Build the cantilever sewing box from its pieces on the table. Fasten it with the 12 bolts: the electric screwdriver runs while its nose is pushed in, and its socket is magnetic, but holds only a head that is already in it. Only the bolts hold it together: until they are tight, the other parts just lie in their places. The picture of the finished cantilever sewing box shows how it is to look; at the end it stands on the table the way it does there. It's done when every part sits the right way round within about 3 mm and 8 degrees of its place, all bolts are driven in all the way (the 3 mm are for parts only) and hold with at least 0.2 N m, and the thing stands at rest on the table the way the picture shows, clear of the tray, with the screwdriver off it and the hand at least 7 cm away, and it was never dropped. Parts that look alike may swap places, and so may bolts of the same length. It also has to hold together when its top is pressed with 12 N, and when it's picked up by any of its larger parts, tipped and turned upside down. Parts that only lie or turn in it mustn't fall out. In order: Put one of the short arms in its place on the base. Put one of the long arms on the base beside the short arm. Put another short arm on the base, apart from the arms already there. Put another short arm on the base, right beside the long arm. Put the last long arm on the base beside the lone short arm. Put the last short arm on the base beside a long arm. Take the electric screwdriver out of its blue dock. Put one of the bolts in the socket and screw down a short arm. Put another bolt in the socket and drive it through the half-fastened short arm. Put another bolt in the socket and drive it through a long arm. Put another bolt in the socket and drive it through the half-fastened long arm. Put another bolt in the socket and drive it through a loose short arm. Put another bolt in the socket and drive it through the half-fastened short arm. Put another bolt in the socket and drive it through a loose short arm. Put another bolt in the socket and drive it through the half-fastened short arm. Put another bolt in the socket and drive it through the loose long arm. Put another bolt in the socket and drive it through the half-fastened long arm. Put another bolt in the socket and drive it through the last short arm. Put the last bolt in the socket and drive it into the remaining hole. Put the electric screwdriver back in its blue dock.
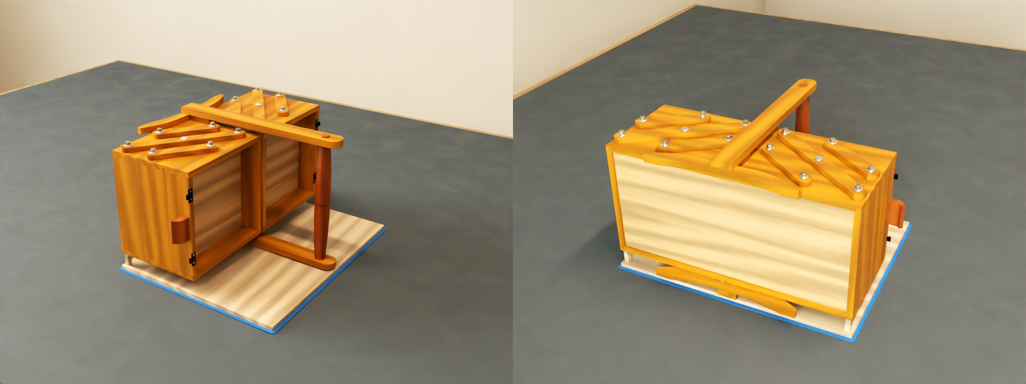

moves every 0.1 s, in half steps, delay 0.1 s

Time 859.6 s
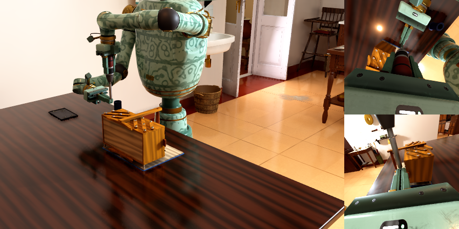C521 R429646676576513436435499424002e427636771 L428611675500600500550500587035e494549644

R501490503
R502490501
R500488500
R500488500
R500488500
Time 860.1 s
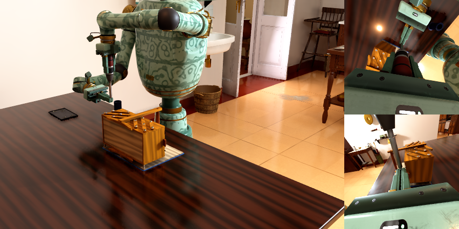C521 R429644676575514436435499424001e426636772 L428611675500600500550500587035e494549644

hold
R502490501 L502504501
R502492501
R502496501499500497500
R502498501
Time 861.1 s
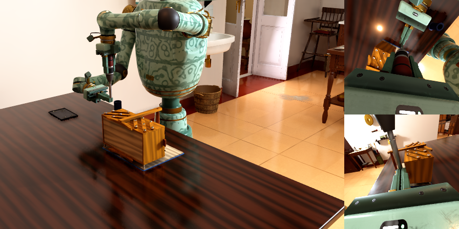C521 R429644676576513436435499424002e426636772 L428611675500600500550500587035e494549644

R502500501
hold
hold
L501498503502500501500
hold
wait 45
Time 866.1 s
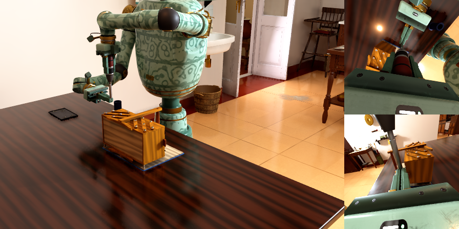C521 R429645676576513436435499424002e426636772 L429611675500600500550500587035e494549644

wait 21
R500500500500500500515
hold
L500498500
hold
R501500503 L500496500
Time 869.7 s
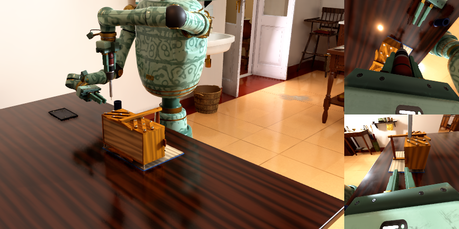C521 R416651688573530439442483421017e418636780 L431606661500600501550499587035e502546641

R430530566498482555500 L524494401
R430532566499478553500e462488532 L521494408
R431530564499476551494 L518496422
R430530566502474550500 L516500441
R428530569504472551500e471486528 L510504461
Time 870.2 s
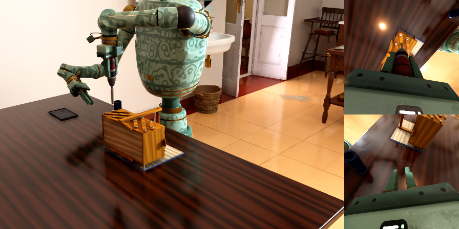C521 R398659705561561449470459414018e408634789 L437605637500600501550499587035e510546638

R428530569506470547500 L506506478
R428528569507468548500 L503506490
R429528568508468546500e480488523 L500504500
R428526569509466545500 L501504503
R427526571513464542503
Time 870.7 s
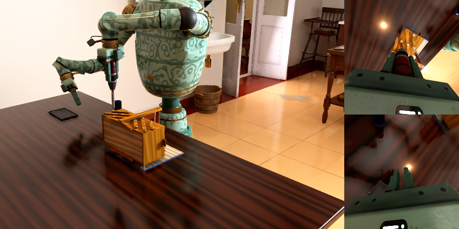C521 R379666722540586467513459410014e401630796 L438607631500600501550499587035e511548638

R428526569515462538500e485490517
R426526568517462537494
R426524568517462537500
R433522563519464534500
R447524554515470528500
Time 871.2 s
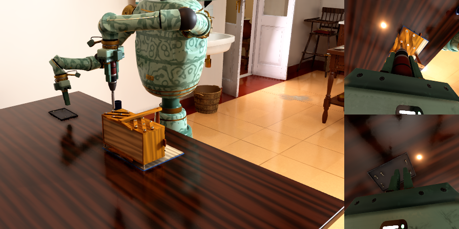C521 R360672740515598488554482418011e397627802 L438608631500600501550499587035e511548638

R458524540512478521500
R474520525509486513500
R487516514505492507500
R496512507
R501506503
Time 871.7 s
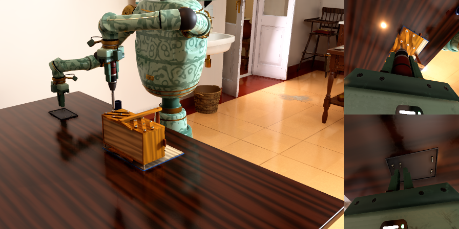C521 R350678748500600500570500428011e396626804 L438608631500600501550499587035e511548638

R502502501
hold
hold
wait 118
R500500500 L500498500
R500502500 L499502502
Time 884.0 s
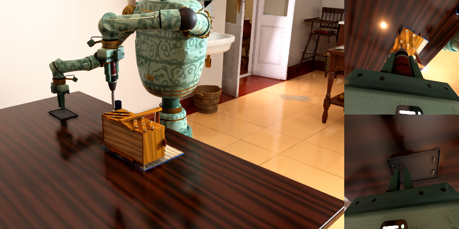C521 R350679749499600500570500428011e397626805 L438608631500600501550499587035e511548638

R500506500 L498506504
R502510501500502500500 L498508504
R502512501 L498508504
R501514503 L499508502
R499514502 L499506502
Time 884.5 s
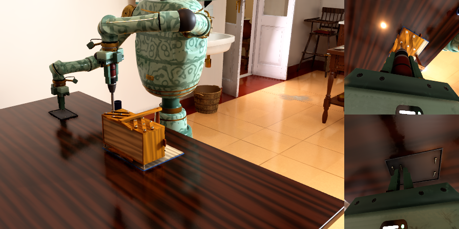C521 R350681749499600500569500428011e397627804 L437610632500600501550499587035e510549638

R500514500500502500500 L500504500
R500512500 L502502501
R502508501 L502502501
R502506501 L502502501
R502504501 L502502501
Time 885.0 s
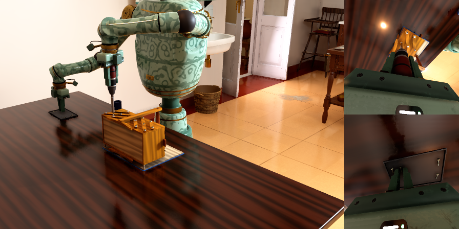C521 R350685749500600500569500427011e397627803 L437612632500600501550499587035e510550638

R500504500 L502502501
L500502500
L499502502
hold
hold
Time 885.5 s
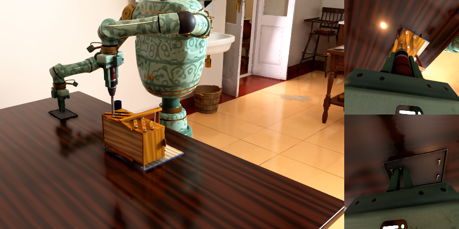C521 R350685749500600500569500427011e398627803 L437613632500600501550499587035e510551637

R501500503499500502489
hold
hold
hold
R500500500
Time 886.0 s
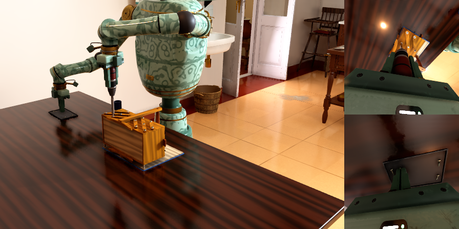C521 R350685749499600500569501427002e398627804 L437613632500600501550499587035e510551637

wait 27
L500498500
R502496501 L500500500
R502490501 L502502501
R504484497499502497500
R511480492498506495500e504502493 L502498501
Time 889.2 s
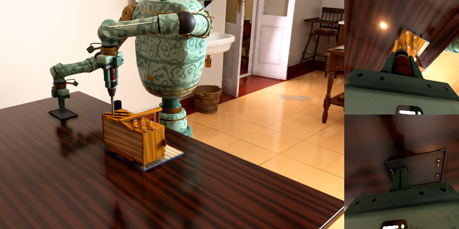C521 R350684748499600500568500427002e398627804 L437614632500600501550499587035e510551637

R520478481494510490500 L502498501
R531478473491516487500
R542480465489520481500
R548482457488524479500
R552484454486526478500 L501498503
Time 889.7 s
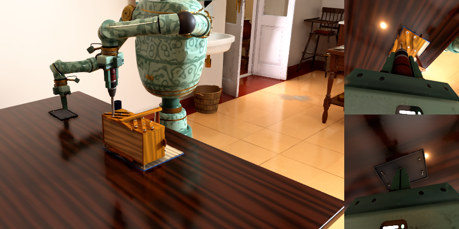C521 R357679742510599492558488419002e399628802 L437614631500600501550499587035e510551637

R553484450486526475500
R553484450486526473500 L499498502
R551482451488526474500e517510479 L499498502500500500500
R552482452491526473500
R554482453492524471500 L502500501
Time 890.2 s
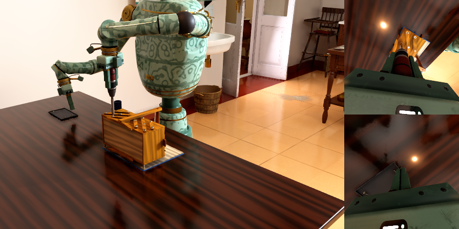C521 R371675729528593477532468411002e402630797 L437614632500600500550500587035e510551637

R552482452492524471500 L502502501
R552482452490524471500 L502506501
R552482452493522470500 L502510501
R552480452494522468500e520510478 L500510500
R550480453495522469500 L500510500
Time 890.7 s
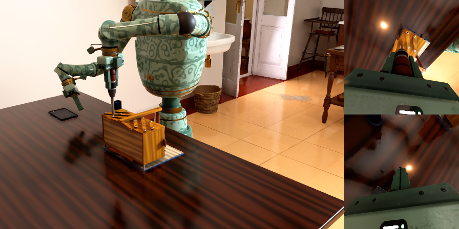C521 R384671717544582463503458409002e406632793 L437615632500600500550500587035e510552637

R552480452495520469500
R551480451496518467500
R551480451497518465500e523510476
R548478452497518465500 L501508498
R550478453499518466500
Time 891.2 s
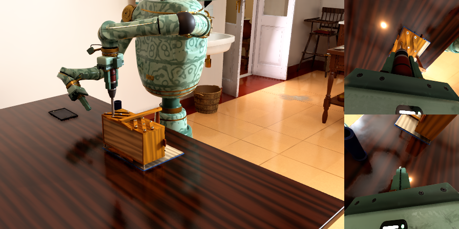C521 R398666705559564451474458413002e411635787 L437615632500600500550500587035e510552637

R550478453499516466500
R552478454500516464500e530506475 L500508500
R550480453500514464500
R550480453500512464500
R549480455502510463500
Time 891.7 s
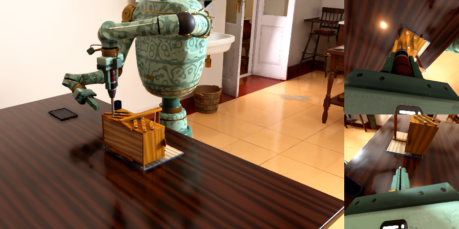C521 R411661693569544442450471418002e418636781 L437616632500600500550500587035e509552637

R549478455502510463500 L500508500
R549478455502508463500e532500467
R546478456502508465500
R540482459502506468500
R531486468502506474500
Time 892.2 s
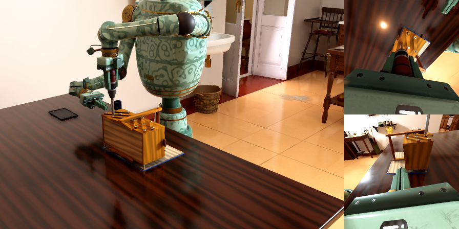C521 R424656681575521437438491422002e425636773 L437616632500600500550500587035e509552637

R521490479500504482500 L500508500
R514494489501502489500
hold
hold
hold
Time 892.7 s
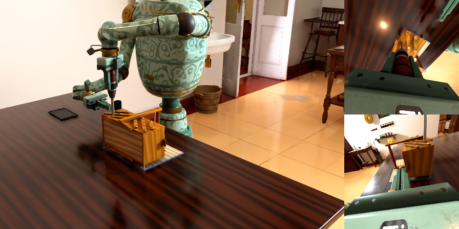C521 R428654677576513436435499424002e428636769 L437616632500600500550500587035e509552637

hold
L500508500
hold
hold
hold
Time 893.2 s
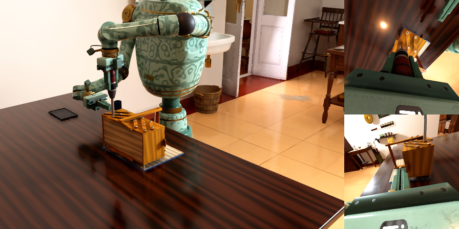C521 R428654677576513436435499424002e428636769 L437616632500600500550500587035e509552637

hold
L500508500
hold
hold
hold
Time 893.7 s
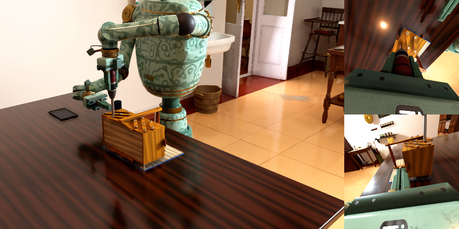C521 R428654677576513436435499424002e428636769 L437616632500600500550500587035e509552637

L501508498
hold
hold
L500508500
hold
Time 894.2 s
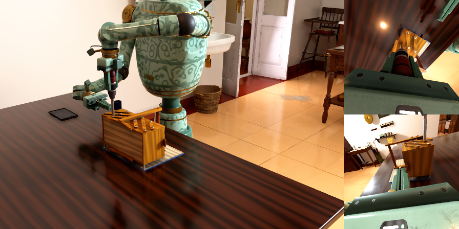C521 R428654677576513436435499424002e428636769 L437617631500600501550500587035e510553637

hold
hold
L500508500
hold
hold
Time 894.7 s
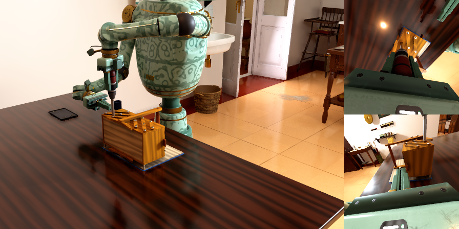C521 R428654677576513436435499424002e428636769 L437617632500600500550500587035e509553637

hold
hold
hold
L500504500
L500502500
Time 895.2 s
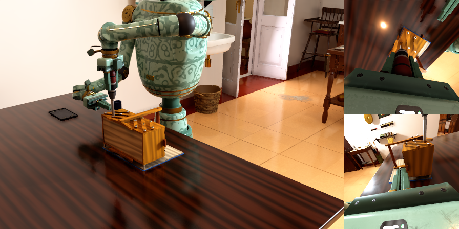C521 R428654677576513436435499424002e428636769 L437617632500600500550500587035e509553637

L500498500
L500498500
L500502500
L500506500
L500510500
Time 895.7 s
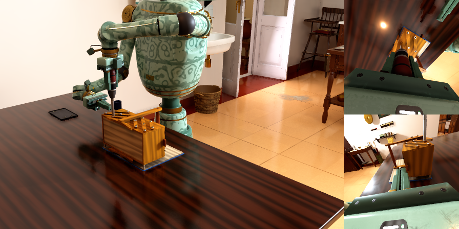C521 R428654677576513436435499424002e428636769 L437616631500600500550500587035e510552637

L500510500
L500510500
L500508500
hold
hold
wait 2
